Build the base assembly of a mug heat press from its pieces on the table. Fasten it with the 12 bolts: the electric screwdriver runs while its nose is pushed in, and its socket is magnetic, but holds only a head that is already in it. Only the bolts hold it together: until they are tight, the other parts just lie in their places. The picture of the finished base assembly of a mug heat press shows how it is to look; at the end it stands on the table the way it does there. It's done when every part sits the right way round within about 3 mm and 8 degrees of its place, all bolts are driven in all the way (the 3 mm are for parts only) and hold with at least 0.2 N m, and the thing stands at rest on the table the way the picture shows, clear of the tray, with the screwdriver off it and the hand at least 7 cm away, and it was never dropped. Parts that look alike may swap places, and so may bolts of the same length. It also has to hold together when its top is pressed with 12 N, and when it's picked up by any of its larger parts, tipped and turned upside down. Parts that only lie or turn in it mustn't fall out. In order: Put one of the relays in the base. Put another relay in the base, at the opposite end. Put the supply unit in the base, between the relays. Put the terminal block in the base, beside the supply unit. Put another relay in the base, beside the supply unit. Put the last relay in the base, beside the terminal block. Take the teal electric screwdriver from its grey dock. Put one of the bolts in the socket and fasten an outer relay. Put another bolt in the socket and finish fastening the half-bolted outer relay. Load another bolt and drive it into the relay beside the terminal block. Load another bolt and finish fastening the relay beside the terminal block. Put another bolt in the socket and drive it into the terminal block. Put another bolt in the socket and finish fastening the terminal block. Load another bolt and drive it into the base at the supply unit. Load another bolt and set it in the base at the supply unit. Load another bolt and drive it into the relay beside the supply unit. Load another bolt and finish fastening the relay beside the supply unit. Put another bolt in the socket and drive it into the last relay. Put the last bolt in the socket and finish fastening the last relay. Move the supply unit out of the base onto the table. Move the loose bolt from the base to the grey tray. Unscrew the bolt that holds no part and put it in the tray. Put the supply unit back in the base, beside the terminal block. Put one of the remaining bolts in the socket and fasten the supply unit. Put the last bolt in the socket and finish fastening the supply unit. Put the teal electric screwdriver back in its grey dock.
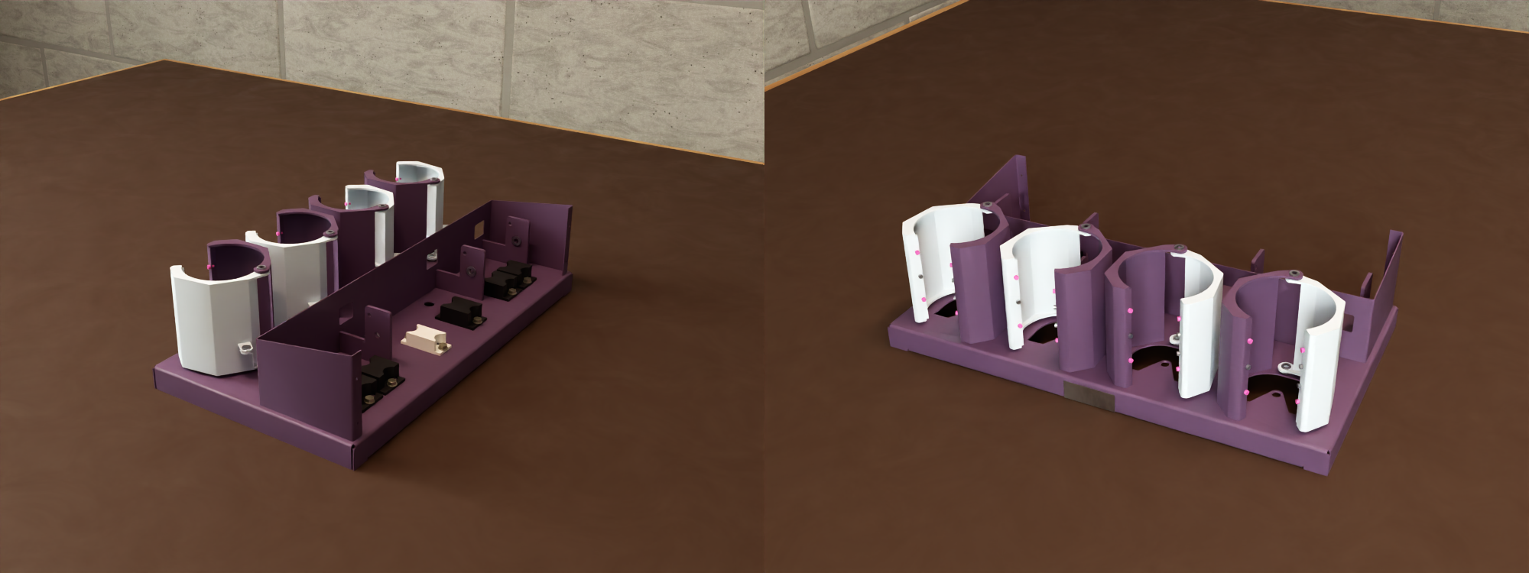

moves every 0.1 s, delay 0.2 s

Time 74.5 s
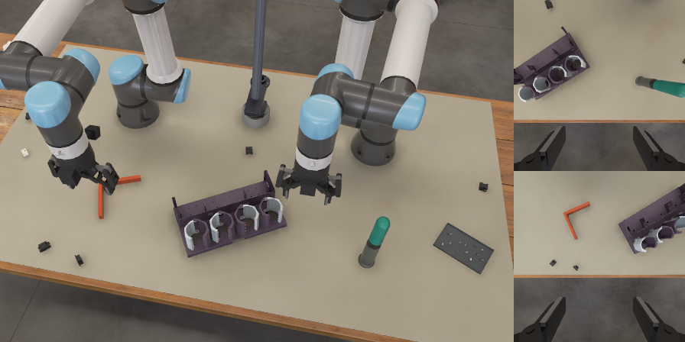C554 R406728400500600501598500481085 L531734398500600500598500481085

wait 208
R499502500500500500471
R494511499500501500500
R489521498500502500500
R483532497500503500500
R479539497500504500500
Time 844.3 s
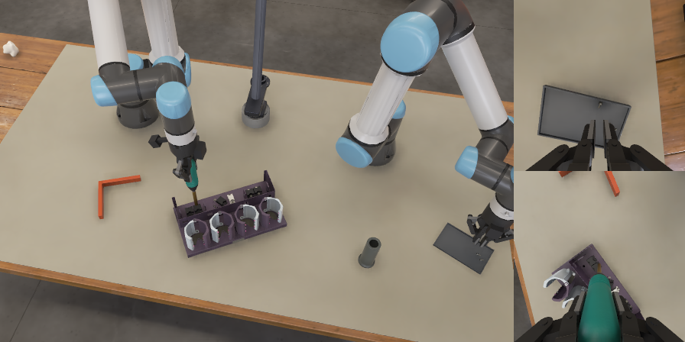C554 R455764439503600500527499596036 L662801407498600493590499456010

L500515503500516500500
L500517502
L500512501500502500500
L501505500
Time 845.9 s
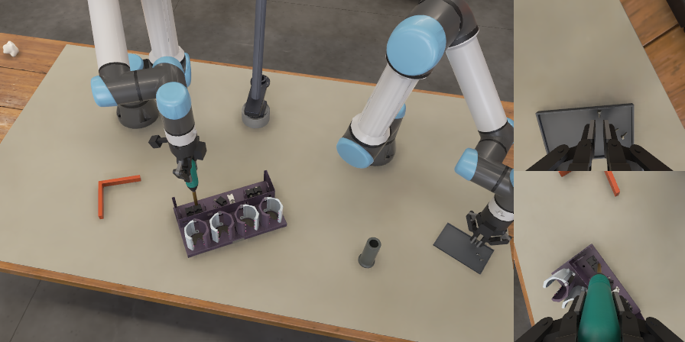C554 R455765439503600500527499596036 L662806409496600495572499430010

hold
hold
hold
hold
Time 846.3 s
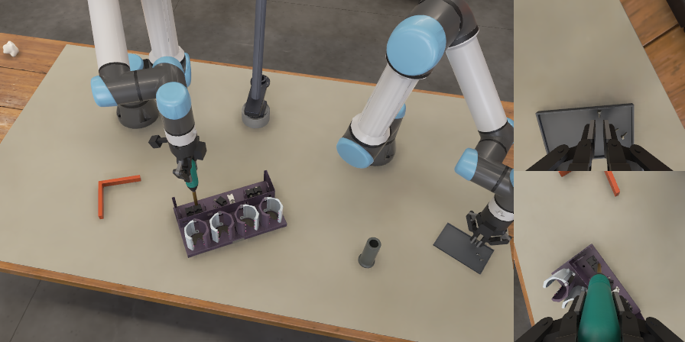C554 R455765439503600500527499596036 L662806409496600495572499430010

hold
hold
hold
hold
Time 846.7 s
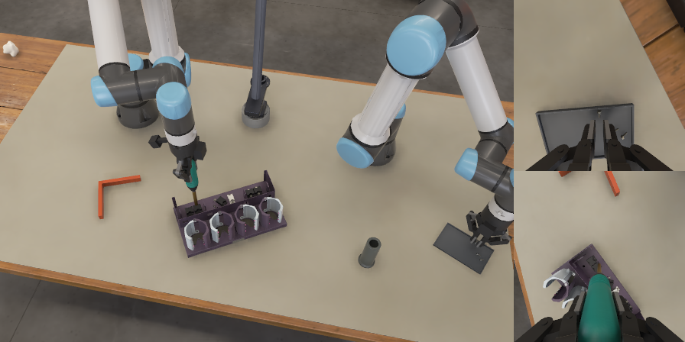C554 R455765439503600500527499596036 L662806409496600495572499430010

hold
hold
hold
hold
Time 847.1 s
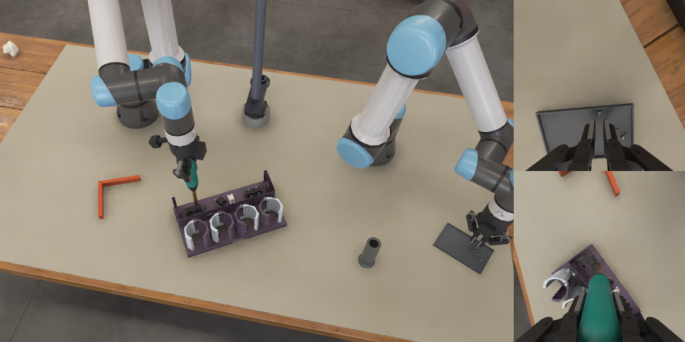C554 R455765439503600500527499596036 L662806409496600495572499430010

hold
hold
hold
hold
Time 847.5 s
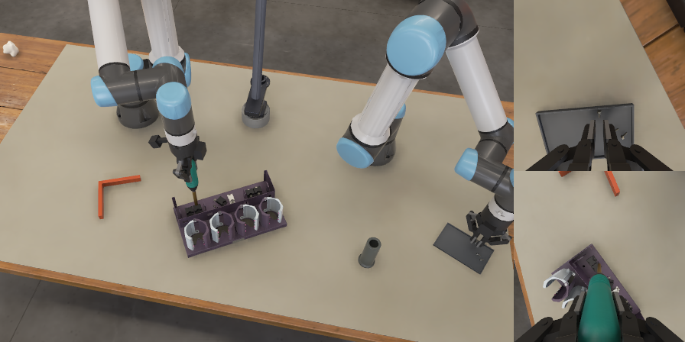C554 R455765439503600500527499596036 L662806409496600495572499430010

hold
hold
hold
hold
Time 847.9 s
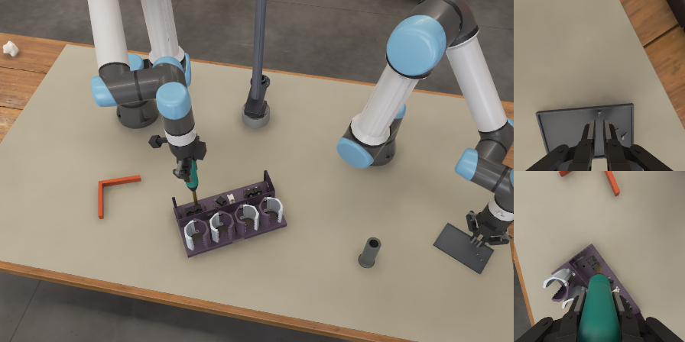C554 R455765439503600500527499596036 L662806409496600495572499430010

hold
hold
hold
hold
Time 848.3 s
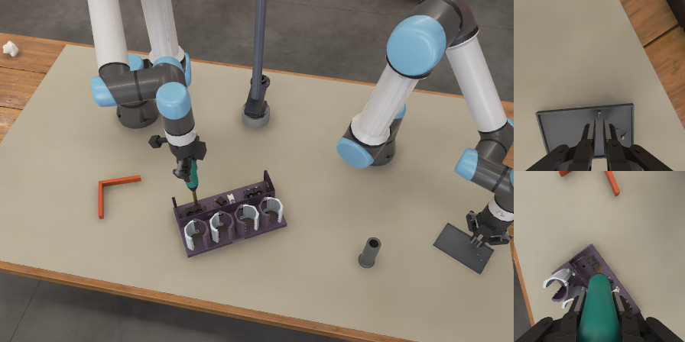C554 R455765439503600500527499596036 L662806409496600495572499430010

hold
hold
hold
hold
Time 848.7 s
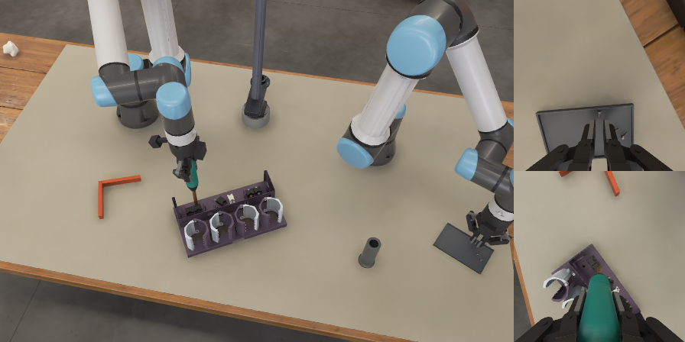C554 R455765439503600500527499596036 L662806409496600495572499430010

hold
hold
hold
hold
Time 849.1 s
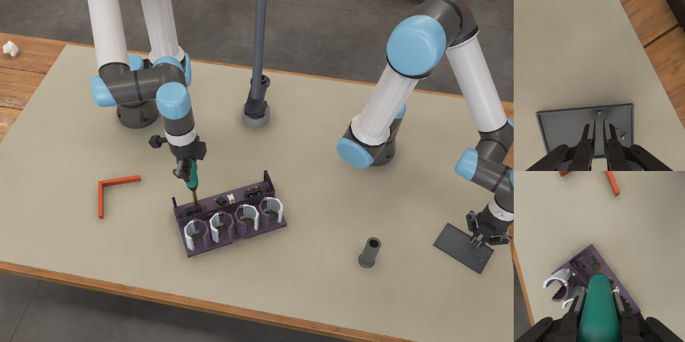C554 R455765439503600500527499596036 L662806409496600495572499430010

hold
hold
hold
hold
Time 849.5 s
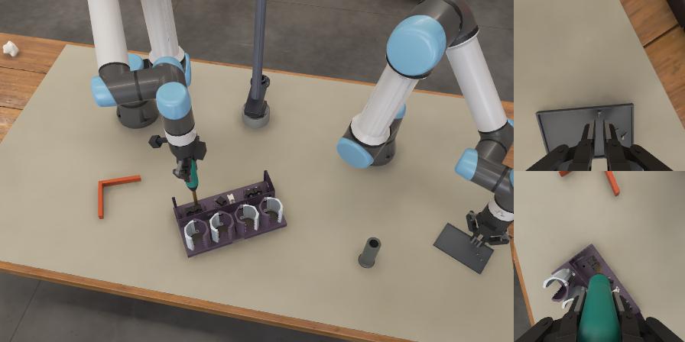C554 R455765439503600500527499596036 L662806409496600495572499430010

hold
hold
hold
hold
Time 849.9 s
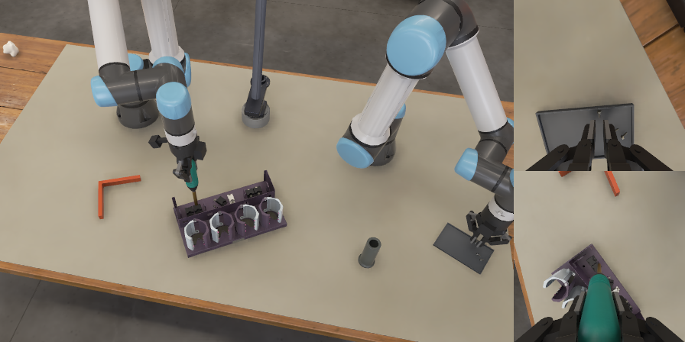C554 R455765439503600500527499596036 L662806409496600495572499430010

hold
hold
hold
hold
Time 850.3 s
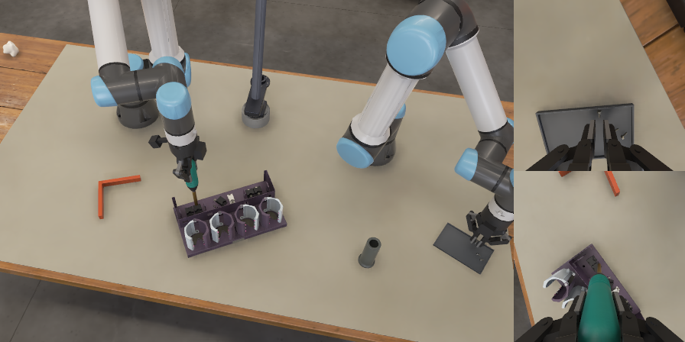C554 R455765439503600500527499596036 L662806409496600495572499430010

hold
hold
hold
hold
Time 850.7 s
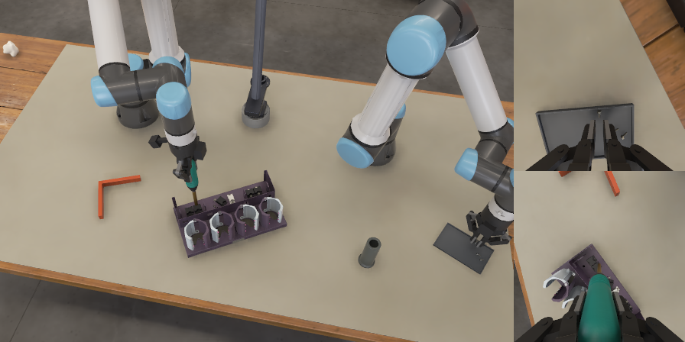C554 R455765439503600500527499596036 L662806409496600495572499430010

hold
hold
hold
hold
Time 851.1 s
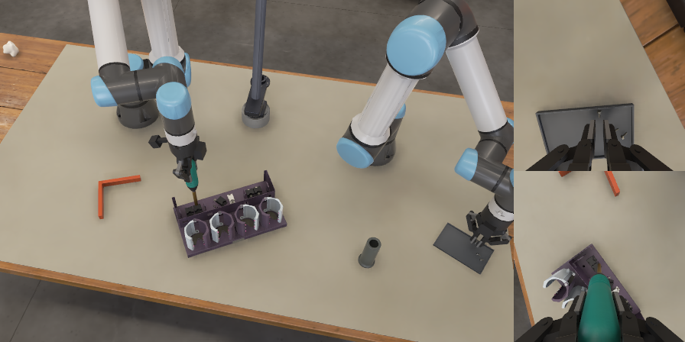C554 R455765439503600500527499596036 L662806409496600495572499430010

hold
hold
hold
hold
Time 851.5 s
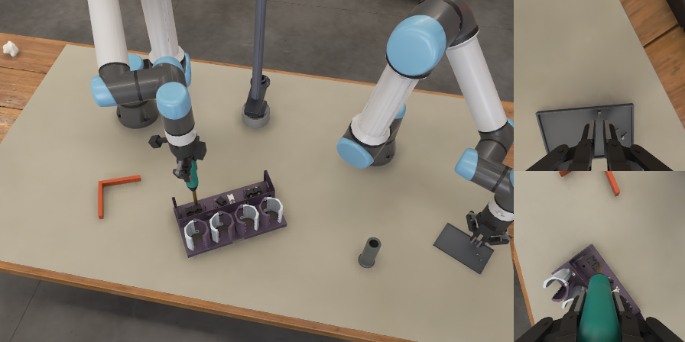C554 R455765439503600500527499596036 L662806409496600495572499430010

hold
hold
hold
hold
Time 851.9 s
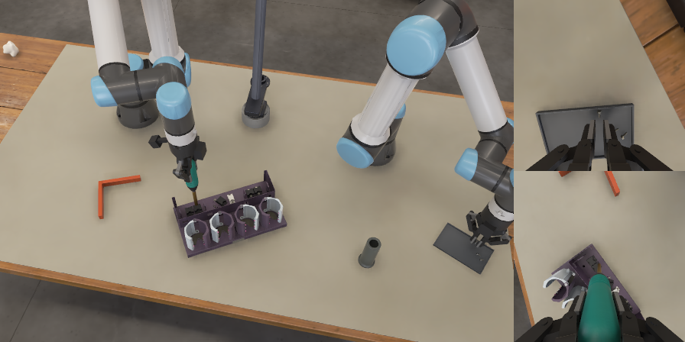C554 R455765439503600500527499596036 L662806409496600495572499430010

hold
hold
hold
hold
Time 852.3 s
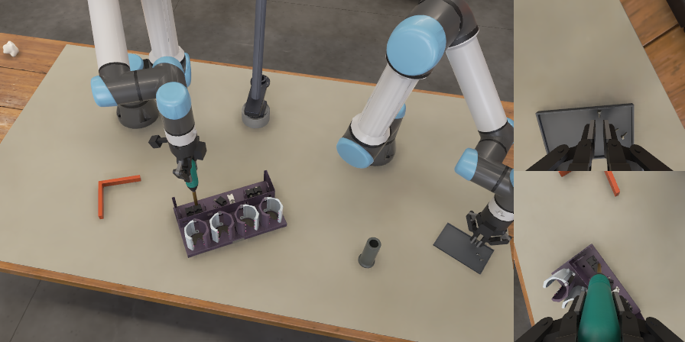C554 R455765439503600500527499596036 L662806409496600495572499430010

hold
hold
hold
hold
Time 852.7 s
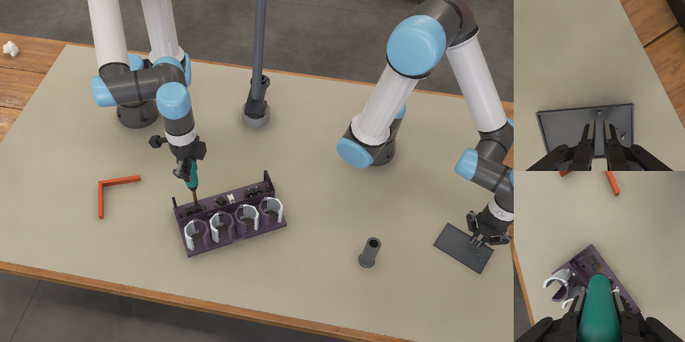C554 R455765439503600500527499596036 L662806409496600495572499430010

hold
hold
hold
hold
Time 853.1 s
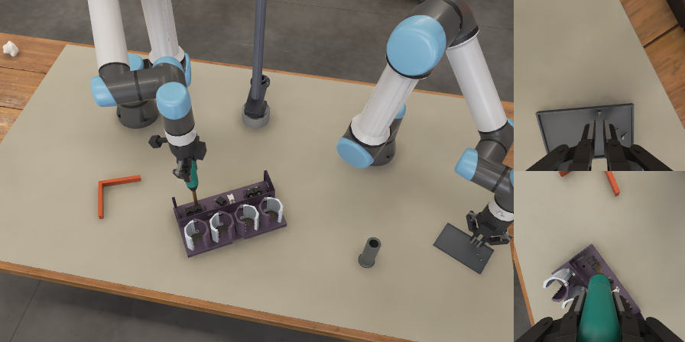C554 R455765439503600500527499596036 L662806409496600495572499430010

hold
hold
hold
hold
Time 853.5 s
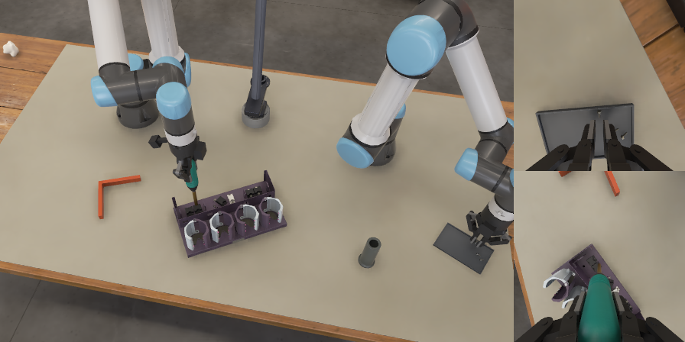C554 R455765439503600500527499596036 L662806409496600495572499430010

hold
hold
hold
hold
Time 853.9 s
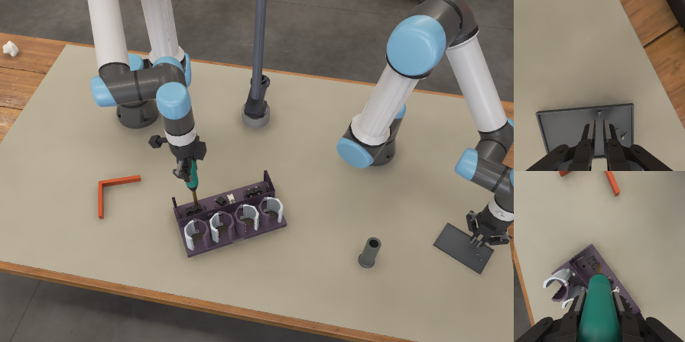C554 R455765439503600500527499596036 L662806409496600495572499430010

hold
hold
hold
hold
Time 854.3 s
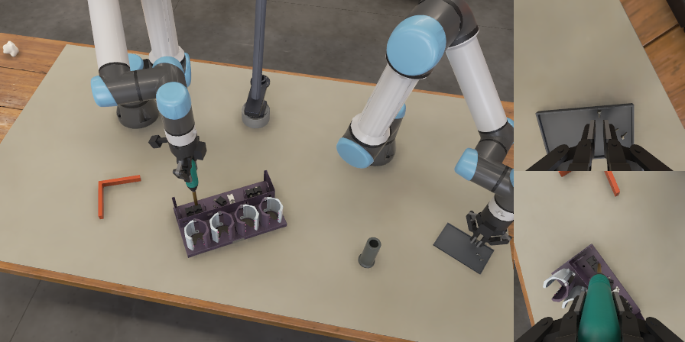C554 R455765439503600500527499596036 L662806409496600495572499430010

hold
hold
hold
hold
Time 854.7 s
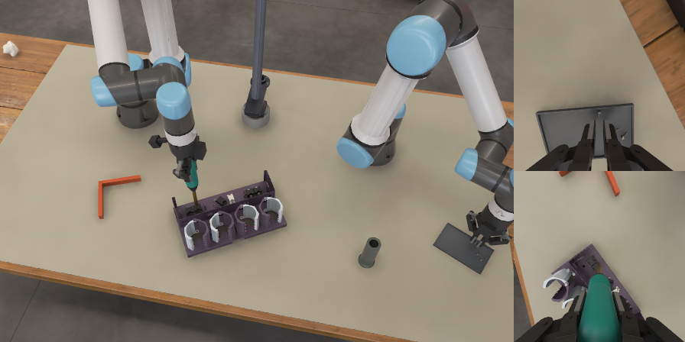C554 R455765439503600500527499596036 L662806409496600495572499430010

hold
hold
hold
hold
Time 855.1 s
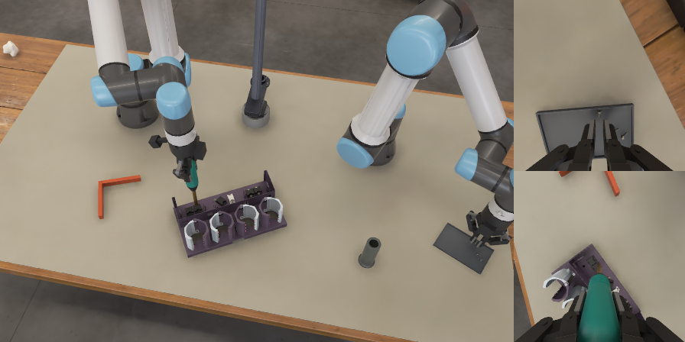C554 R455765439503600500527499596036 L662806409496600495572499430010

hold
hold
hold
hold
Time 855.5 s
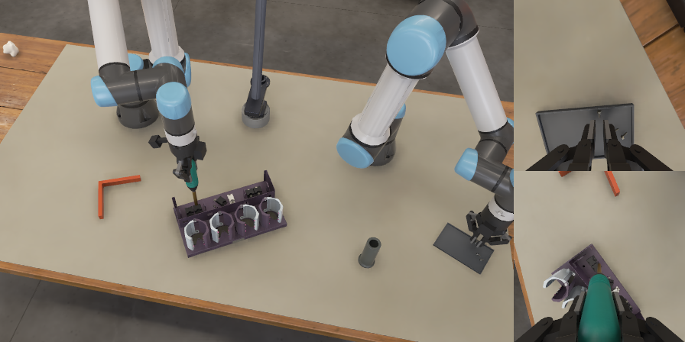C554 R455765439503600500527499596036 L662806409496600495572499430010

hold
hold
hold
hold
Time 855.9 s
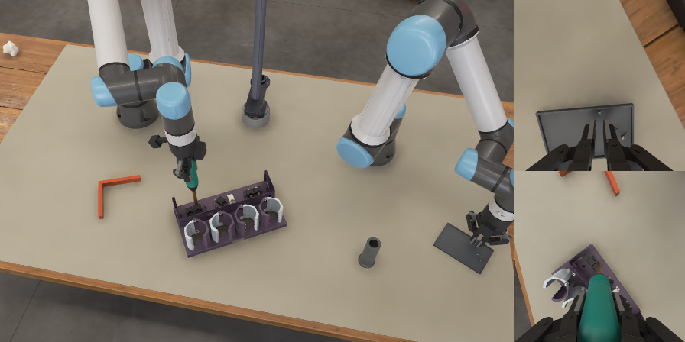C554 R455765439503600500527499596036 L662806409496600495572499430010

hold
hold
hold
hold
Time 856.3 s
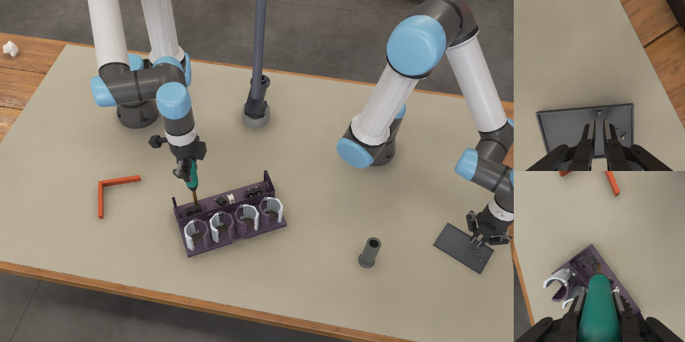C554 R455765439503600500527499596036 L662806409496600495572499430010

hold
L500502500
L501505501500499500500
L501506501
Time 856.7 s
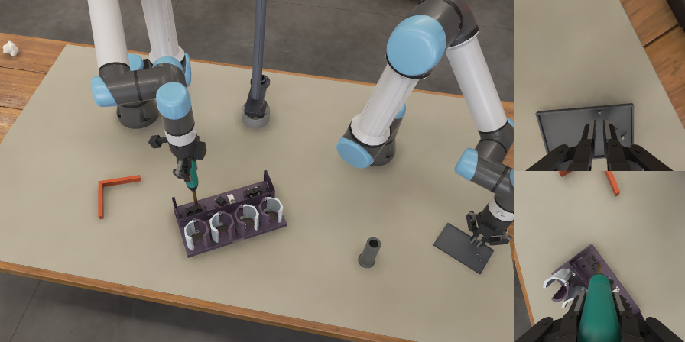C554 R455765439503600500527499596036 L662806409496600495572499430010

R499503500 L501505501
R500504500 L500504500
L500503500
R501503501 L500502500
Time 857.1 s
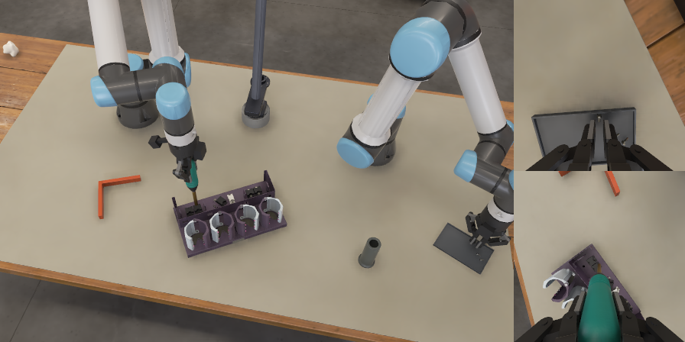C554 R455765439503600500527499596036 L663809409496600495573499431010

R500503501 L500502501
hold
R499503501 L500500500
R499503500
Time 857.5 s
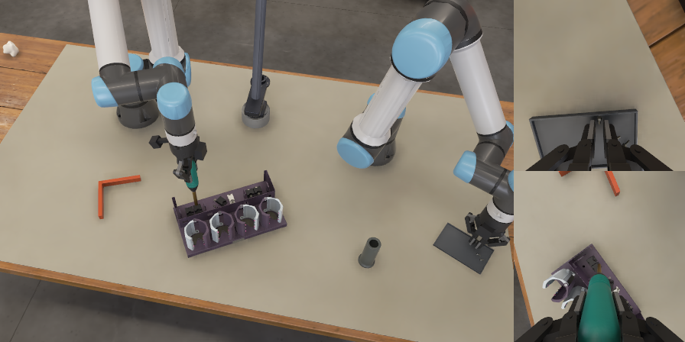C554 R456765439502600500527499596036 L663810409496600495572500431010

hold
hold
R500503500
hold
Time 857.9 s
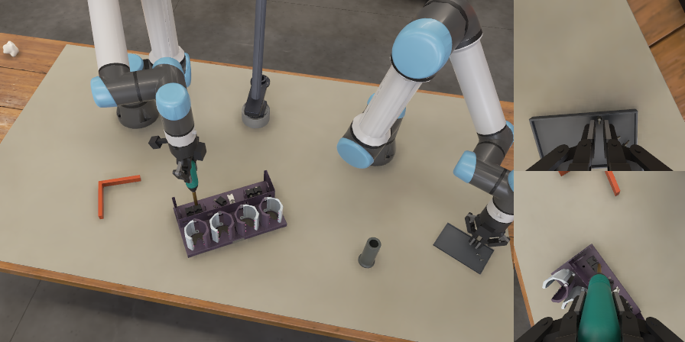C554 R455765439503600500527499596036 L663809409496600495572499431010

R501503501
R500503501
R500504501
hold
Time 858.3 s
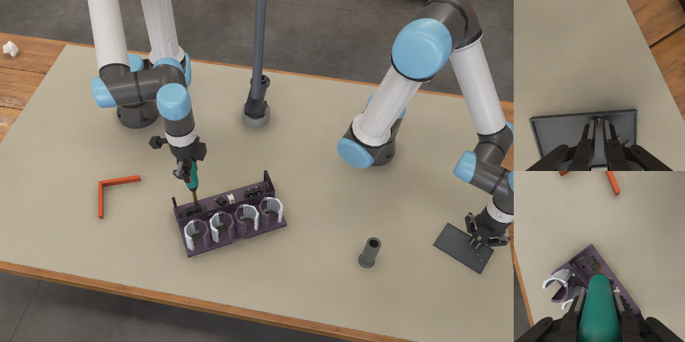C554 R456765439502600500527499596036 L663809409496600495572499431010

hold
hold
hold
hold
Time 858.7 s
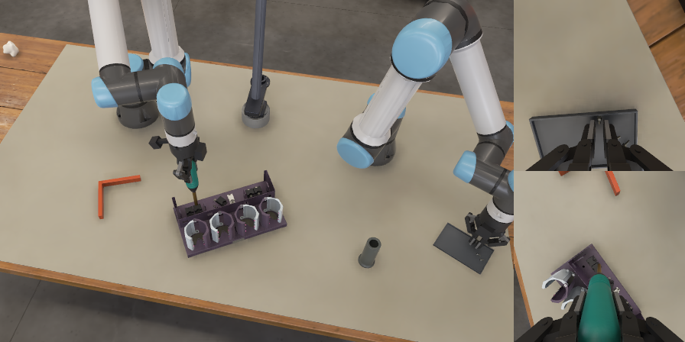C554 R455766439503600500527499596036 L663809409496600495572499431010

hold
L500500500500500500489
hold
hold
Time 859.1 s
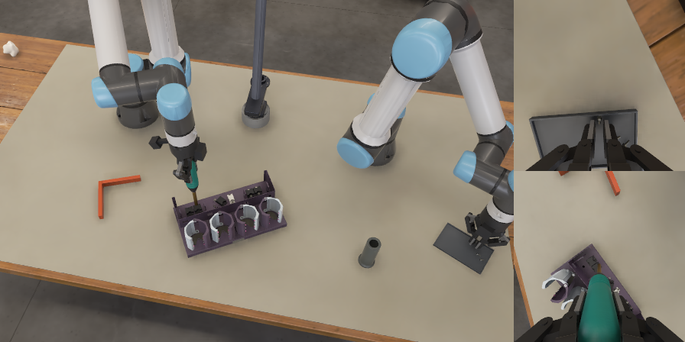C554 R455766439503600500527499596036 L663809409496600495572499431009

hold
R500502500
hold
hold
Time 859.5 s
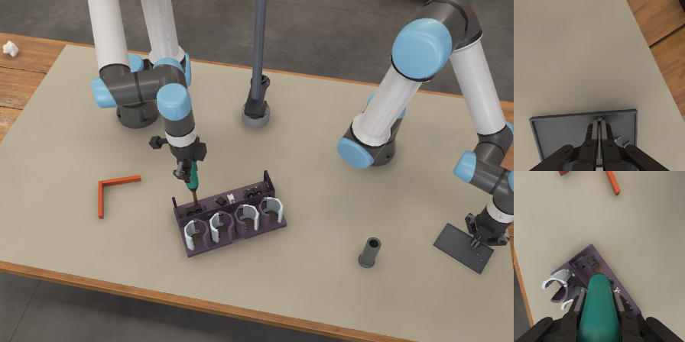C554 R455766439503600500527499596036 L663809409496600495572499431002

hold
R500503500
hold
hold
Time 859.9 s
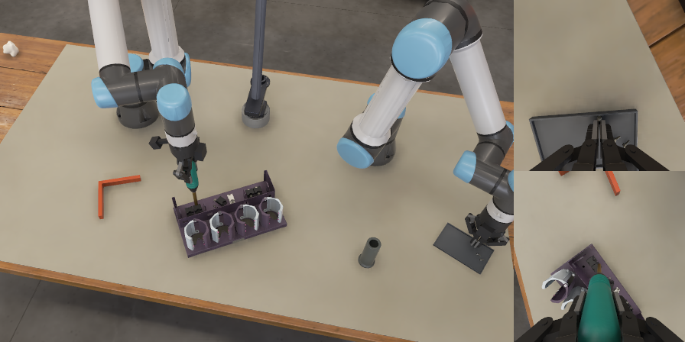C554 R455766439503600500527499596036 L663809409496600495572499431002

hold
R500503500
hold
R499503501 L500500500500500500506
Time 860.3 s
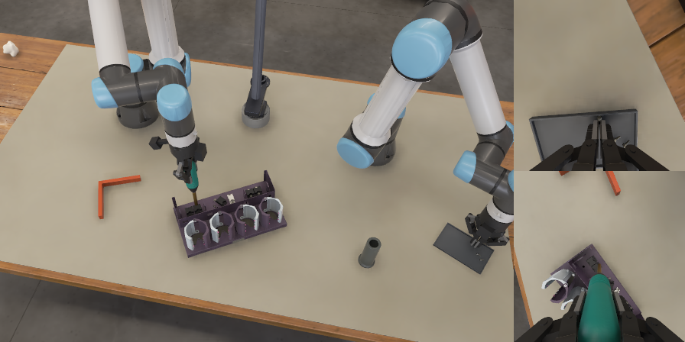C554 R455766439502600500527499596036 L663809409496600495572499431002

L500501500
hold
R500503500 L499502500
R500504500 L499503500
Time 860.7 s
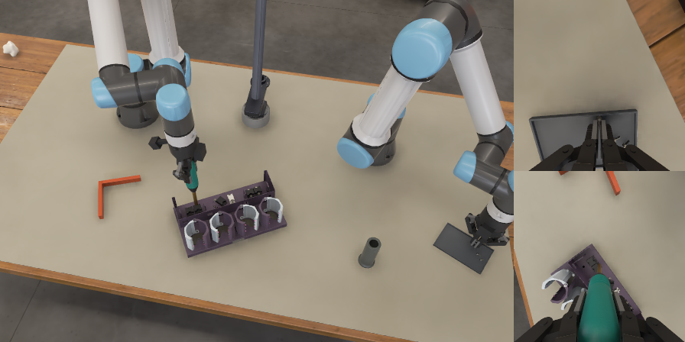C554 R455766439503600500527499596036 L663810409496600495573499431002

hold
hold
hold
hold
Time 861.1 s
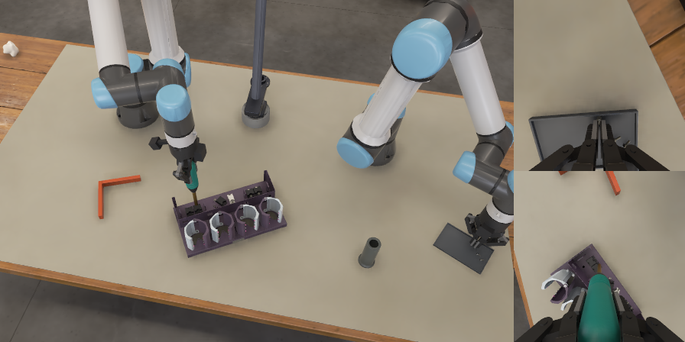C554 R455766439503600500527499596036 L662810409496600495572499431003

hold
hold
hold
hold
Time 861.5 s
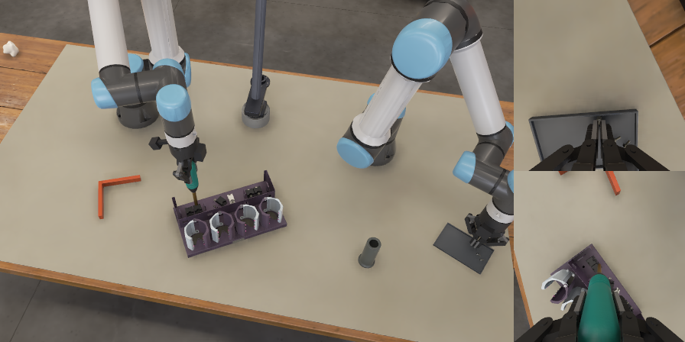C554 R455766439503600500527499596036 L662810409496600495572499431002

hold
hold
hold
hold
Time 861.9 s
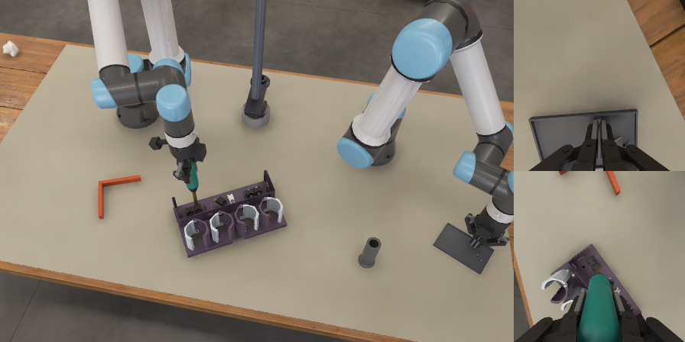C554 R455766439503600500527499596036 L662810409496600495572499431002

hold
hold
hold
hold
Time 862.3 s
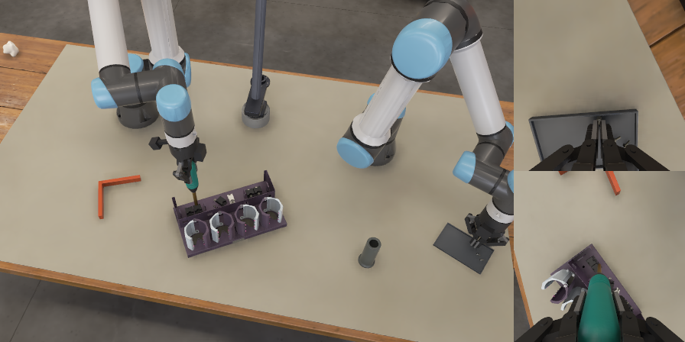C554 R455766439503600500527499596036 L662810409496600495572499431002

hold
hold
hold
hold
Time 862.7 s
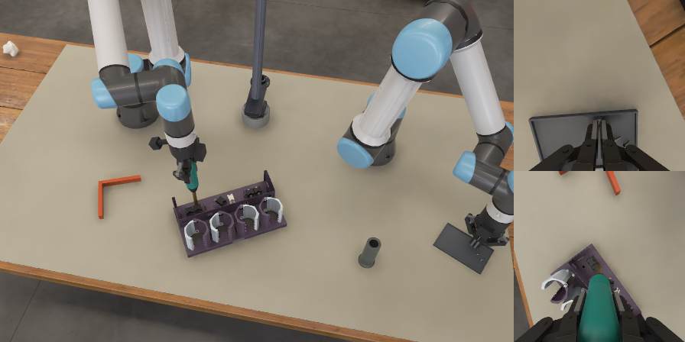C554 R455766439503600500527499596036 L662810409496600495572499431002

hold
hold
hold
hold
